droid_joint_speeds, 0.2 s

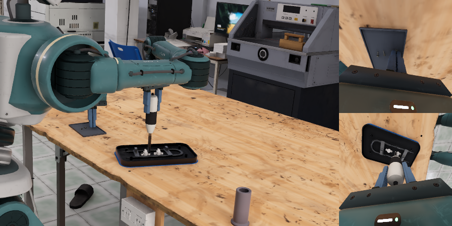R joints 89 17 -86 90 -91 94 -23, 459 -18 175, 0 1 -100, -99 -11 0, 37. L joints 71 61 -90 86 92 -72 -86, 461 346 17, -6 -16 -98, 95 -32 0, 2. Torso joints 352. Base. Camera -485 -1133 592, 65 71 -28, 75 -66 6

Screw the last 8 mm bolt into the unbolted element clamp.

[0.00, 0.00, 0.00, 0.00, 0.00, 0.00, 0.00, 1.00, 0.00, 0.00, 0.00, 0.00, 0.00, 0.00, 0.00, 0.98, 0.000, 0.000, 0.000, 0.00]
